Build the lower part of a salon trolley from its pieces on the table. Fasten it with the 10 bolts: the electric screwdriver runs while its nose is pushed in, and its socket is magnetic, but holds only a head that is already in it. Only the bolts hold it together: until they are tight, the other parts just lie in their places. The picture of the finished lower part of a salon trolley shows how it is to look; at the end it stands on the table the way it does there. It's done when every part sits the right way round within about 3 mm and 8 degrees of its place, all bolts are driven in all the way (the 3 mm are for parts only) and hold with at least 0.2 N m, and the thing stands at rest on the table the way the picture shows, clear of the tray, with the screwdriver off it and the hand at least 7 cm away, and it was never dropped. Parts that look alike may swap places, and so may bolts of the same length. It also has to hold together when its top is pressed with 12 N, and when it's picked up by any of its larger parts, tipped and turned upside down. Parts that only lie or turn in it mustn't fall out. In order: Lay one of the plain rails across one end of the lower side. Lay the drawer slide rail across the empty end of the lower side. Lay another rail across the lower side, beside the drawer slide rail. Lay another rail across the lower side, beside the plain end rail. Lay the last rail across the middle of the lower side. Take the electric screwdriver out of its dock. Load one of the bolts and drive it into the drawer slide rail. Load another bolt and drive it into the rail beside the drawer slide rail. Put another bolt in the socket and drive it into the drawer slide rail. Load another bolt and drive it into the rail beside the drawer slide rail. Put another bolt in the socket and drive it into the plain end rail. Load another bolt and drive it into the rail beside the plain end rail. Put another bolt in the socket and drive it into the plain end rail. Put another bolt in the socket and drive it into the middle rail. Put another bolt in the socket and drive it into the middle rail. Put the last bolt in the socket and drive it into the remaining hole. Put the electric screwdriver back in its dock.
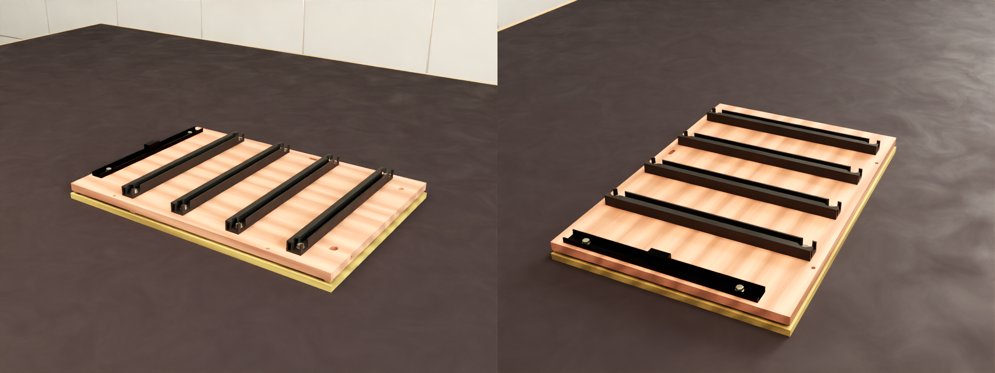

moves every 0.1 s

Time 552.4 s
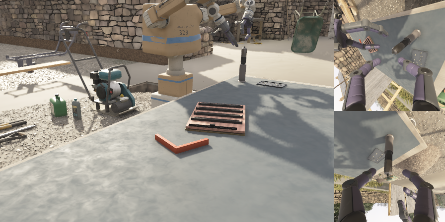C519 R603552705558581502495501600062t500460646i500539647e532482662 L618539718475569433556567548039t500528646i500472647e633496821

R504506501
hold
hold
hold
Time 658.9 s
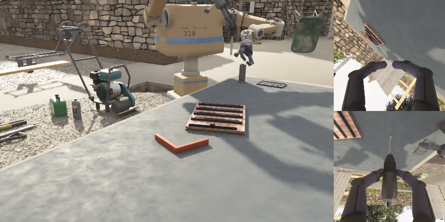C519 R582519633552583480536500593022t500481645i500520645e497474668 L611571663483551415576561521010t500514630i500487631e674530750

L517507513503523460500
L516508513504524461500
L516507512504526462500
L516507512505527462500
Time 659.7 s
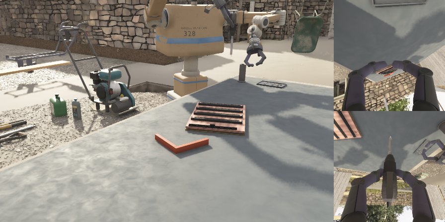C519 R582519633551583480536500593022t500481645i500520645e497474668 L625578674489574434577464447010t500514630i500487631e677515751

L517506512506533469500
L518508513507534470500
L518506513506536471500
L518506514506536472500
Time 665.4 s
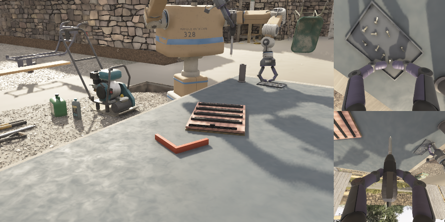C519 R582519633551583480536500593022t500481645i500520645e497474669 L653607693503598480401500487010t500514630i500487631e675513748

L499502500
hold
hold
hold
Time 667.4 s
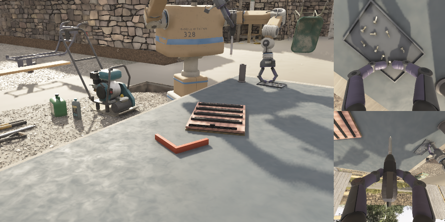C519 R582519633551583480536500593022t500481645i500520645e497474669 L653608693503598480401500487010t500513630i500487630e675514748

Lt500496501i500504501
hold
Lt500496500i500505500
Lt500497500i500505500
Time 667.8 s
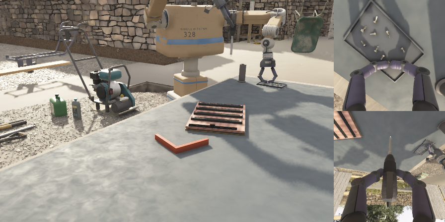C519 R582519633551583480536500593022t500481645i500520645e497474669 L653608693503598480401500487001t500509630i500491630e675514748

Lt500497500i500505500
Lt500497500
Lt500501500i500501500
Lt500499499i500504498e502517504
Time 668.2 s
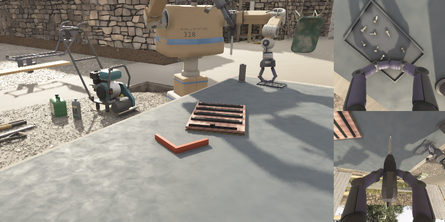C519 R582519633552583480536500593022t500481645i500520645e497474669 L653608693503598480401500487000t500508630i500494631e675514748

Lt500497498i500506496
Lt500497498
Lt500496498i500506497
hold
hold
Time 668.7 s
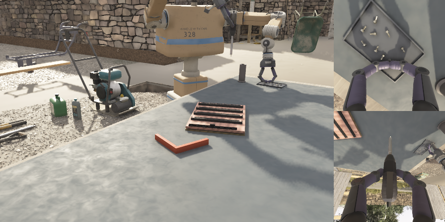C519 R582519633552583480536500593022t500481645i500520645e497474669 L653608693503598480401500487000t500507629i500494630e676518750

hold
hold
Li500506496
hold
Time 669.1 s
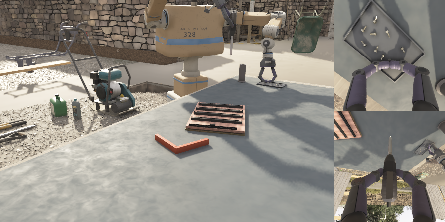C519 R582519633551583480536500593022t500481645i500520645e497474669 L653608693503598480401500487000t500507629i500494630e676518750

hold
hold
hold
hold
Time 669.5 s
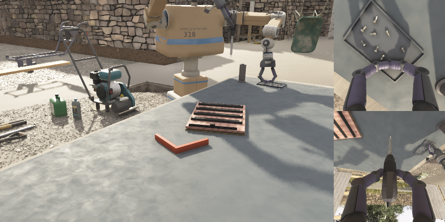C519 R582519633551583480536500593022t500481645i500520645e497474669 L653608693503598480401500487000t500507629i500494630e676518750

hold
hold
hold
hold
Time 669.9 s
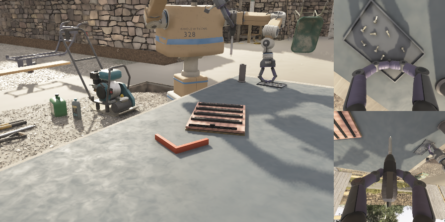C519 R582519633551583480536500593022t500481645i500520645e497474669 L653608693503598480401500487000t500507629i500494630e676518750

hold
hold
L499497500
L499495500
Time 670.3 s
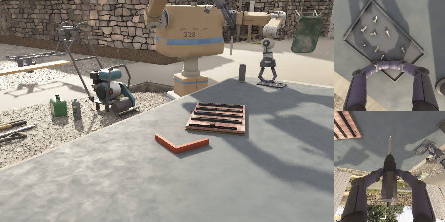C519 R582519633551583480536500593022t500481645i500520645e497474669 L653608693503598480401500487000t500507629i500494630e676518749

L499489500
L499481502
L499471503
L501462503
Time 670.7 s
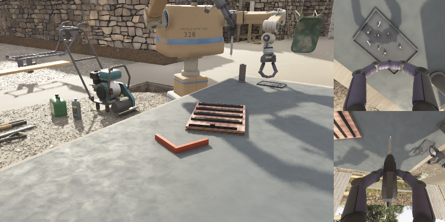C519 R582519633551583480536500593022t500481645i500520645e497474669 L653599694503598479401500487000t500507629i500494630e676515751

L504453506e501469509
L506448509e500459513
L505451510e498460514
L503458510e496466512
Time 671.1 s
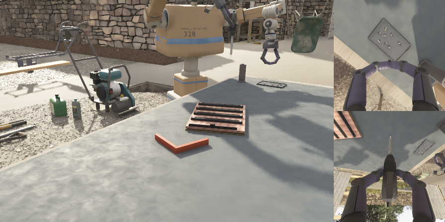C519 R582519633552583480536500593022t500481645i500520645e497474669 L656579697503598479401500487000t500507629i500494630e677500757

L501471507
L500481503e497485503
L499492501
hold
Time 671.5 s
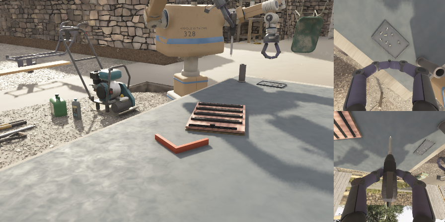C519 R582519633551583480536500593022t500481645i500520645e497474669 L656573698503598479401500487000t500507629i500494630e676493760

hold
hold
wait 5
Li500507496
hold
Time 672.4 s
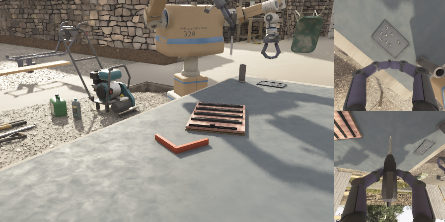C519 R582519633551583480536500593022t500481645i500520645e497474669 L656573698503598480401500487000t500507629i500494630e676493759

hold
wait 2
B501498501
B504492505
B508485509
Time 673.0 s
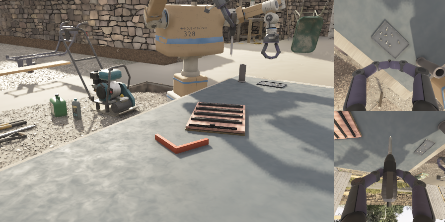C519 R582519632551583480536501593022t500481645i500520645e497474667 L656573698503598479401500487000t500507629i500494630e675493759

L497498499500500500500 B512478513
B515472518
B519465522
B522459526
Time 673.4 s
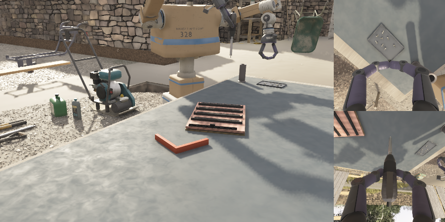C519 R580519624552583483531500595022t500481645i500520645e493474655 L650573693503598479402500482000t500507629i500494630e666493755

B525454528
L499498501 B528448532
B530445534
B533442536
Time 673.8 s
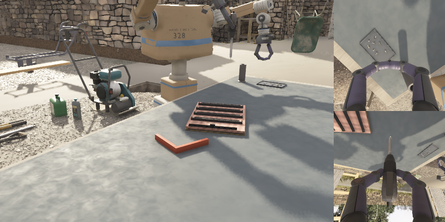C519 R577519609554583487522500597022t500481645i500520645e488474632 L641573684505598480404500473000t500507629i500494630e651493748

B535439538
B536436540
B535436540
B536436540
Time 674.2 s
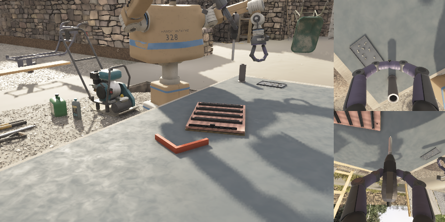C519 R576519590555583494511500599022t500481645i500520645e485474603 L630573672508598481407500462000t500507629i500494630e634493737

B536435541
B534439538
B533440537
B532442536
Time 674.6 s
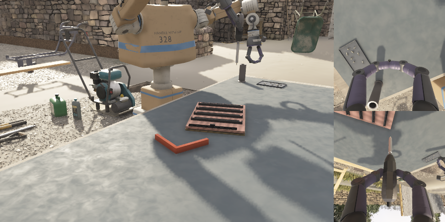C519 R577519571555583500499500600022t500481645i500520645e485474573 L621573659510598482413500452000t500507629i500494630e617493724

B530446533
B528450531
B524457527
B521462524
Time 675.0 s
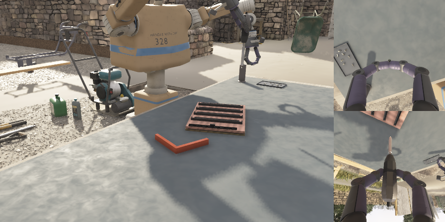C519 R579519556555583505490500600022t500481645i500520645e487474550 L615573647512598483417500444000t500507629i500494630e605493712

B517468519
B513474516
B509482512
B506489507
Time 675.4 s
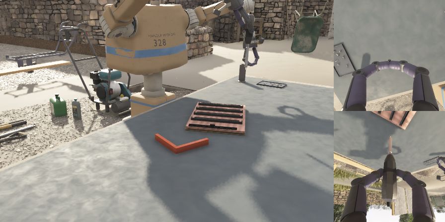C519 R580519548555583508485500599022t500481645i500520645e489474538 L612573641512598483420500440000t500507629i500494630e599493705

hold
hold
hold
hold
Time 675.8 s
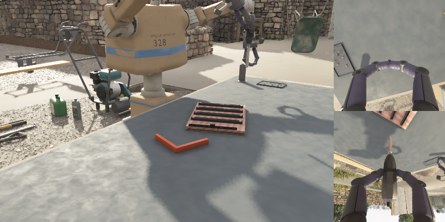C519 R581519548555583508485500599022t500481645i500520645e489474536 L612573641512598483420500439000t500507629i500494630e599493704

hold
hold
hold
hold
hold
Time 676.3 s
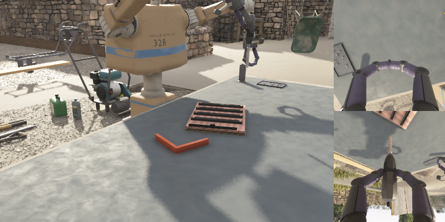C519 R581519548555583508485500599022t500481645i500520645e489474536 L612573641512598483420500439000t500507629i500494630e599493704

hold
hold
hold
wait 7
R496497496
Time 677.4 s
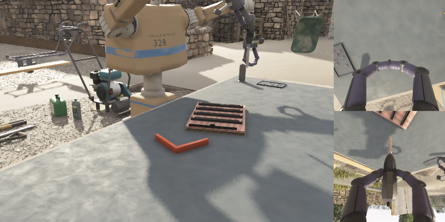C519 R581519548555583508485500599022t500481645i500520645e489474536 L612573641512598483420500439000t500507629i500494630e599493704

R494498491
R490505482500498500500
R486515473500497500500
R483522465500496500500
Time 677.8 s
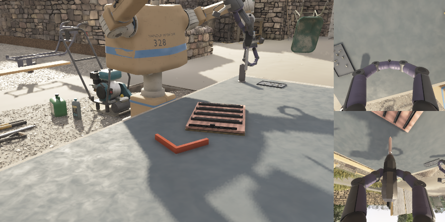C519 R578522541554583509483500599022t500481645i500520645e486476531 L612573641512598483420500439000t500507629i500494630e599493704

R480525461500496500500
R479527460500496500500
R478529460500496500500
R479530462500496500500
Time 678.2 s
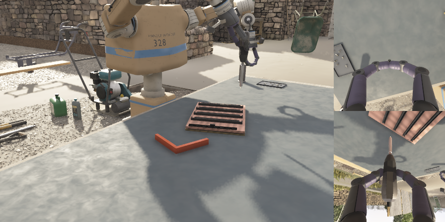C519 R570534524554583513477500597022t500481645i500520645e478485519 L612573641512598483420500439000t500507629i500494630e599493704

R479530463500496500500
R479533464500496500500
R481534469500496500500
R486535475500497500500
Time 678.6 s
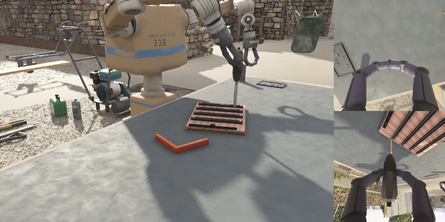C519 R562549509553583516471500596022t500482645i500520645e471494512 L612573641512598483420500439000t500507629i500494630e599493704

R491532482
R496525490499499500500
R498516497
R499506501
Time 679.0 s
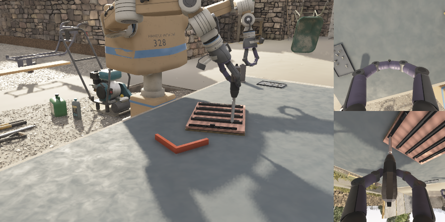C519 R560561503552583517469500595022t500482645i500520645e470500510 L612573641512598483420500439000t500507629i500494630e599493704

hold
R499498501
hold
hold
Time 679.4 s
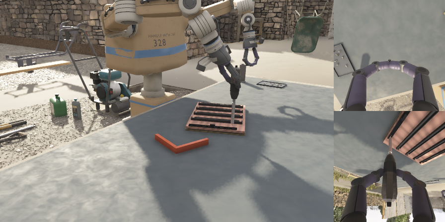C519 R560561503552583517469501595022t500482645i500520645e470500510 L612573641512598483420500439000t500507629i500494630e599493704

hold
hold
hold
hold
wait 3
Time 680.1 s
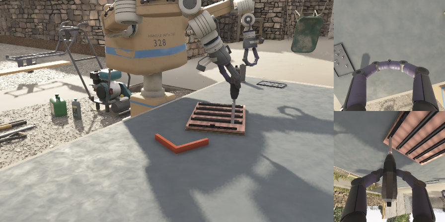C519 R560561503552584517469501595022t500482645i500520645e470500510 L612573641512598483420500439000t500507629i500494630e599493704

hold
hold
hold
hold
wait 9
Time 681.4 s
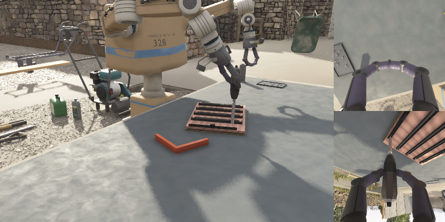C519 R560561503552584517469501595022t500482645i500520645e470500510 L612573641512598483420500439000t500507629i500494630e599493704

hold
hold
hold
hold
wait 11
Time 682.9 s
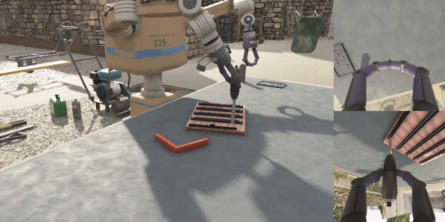C519 R560561503552584517469501595022t500482645i500520645e470500510 L612573641512598483420500439000t500507629i500494630e599493704

hold
hold
hold
hold
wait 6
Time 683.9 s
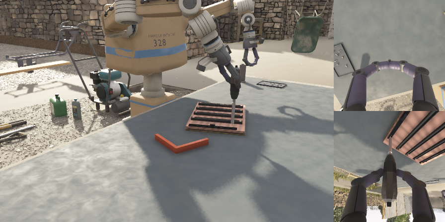C519 R560561503552584517469501595022t500482645i500520645e470500510 L612573641512598483420500439000t500507629i500494630e599493704

hold
hold
hold
Li500507495
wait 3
Lt500497499
hold
hold
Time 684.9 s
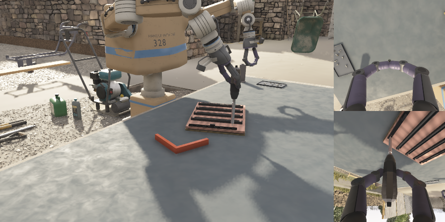C519 R560561503552584517469501595022t500482645i500520645e470500510 L612573641512598483420500439000t500507630i500494630e599493704

Lt500498499i500506496
Lt500499499i500505496
hold
hold
Li500505497
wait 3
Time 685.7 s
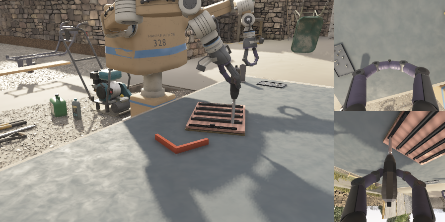C519 R560561503552584517469501595022t500482645i500520645e470500510 L612573641512598483420500439000t500508629i500495630e599493704

hold
hold
hold
hold
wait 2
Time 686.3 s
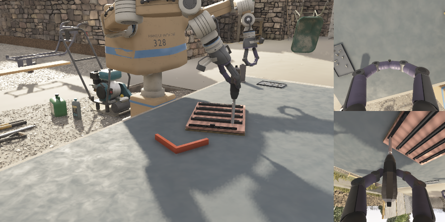C519 R560561503552584517469501595022t500482645i500520645e470500510 L612573641512598483420500439000t500508629i500495630e599493704

hold
hold
hold
hold
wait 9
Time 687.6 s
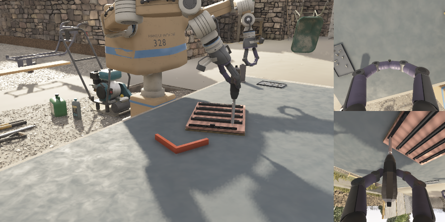C519 R560561503552584517469501595022t500482645i500520645e470500510 L612573641512598483420500439000t500508629i500495630e599493704

hold
hold
hold
hold
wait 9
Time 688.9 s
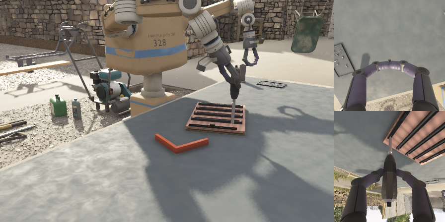C519 R560561503552584517469501595022t500482645i500520645e470500510 L612573641512598483420500439000t500508629i500495630e599493704

hold
hold
hold
hold
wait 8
